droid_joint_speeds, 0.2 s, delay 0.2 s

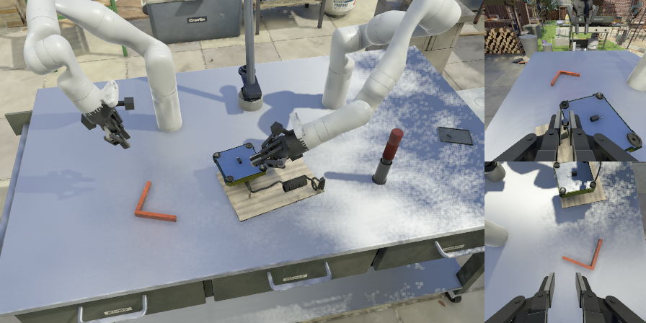R joints -88 44 -87 104 25 76 85, 360 -457 241, -1 35 -94, 100 0 -1, 31. L joints -9 51 -42 106 -62 31 132, 462 -77 179, -7 -87 -49, -100 8 1, 10. Camera 1248 -285 1064, -66 13 -74, 20 98 0

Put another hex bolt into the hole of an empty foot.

[0.00, 0.00, 0.00, 0.00, 0.00, 0.00, 0.00, 0.63, -0.01, 0.04, -0.02, 0.00, -0.02, -0.02, 0.04, 0.93]
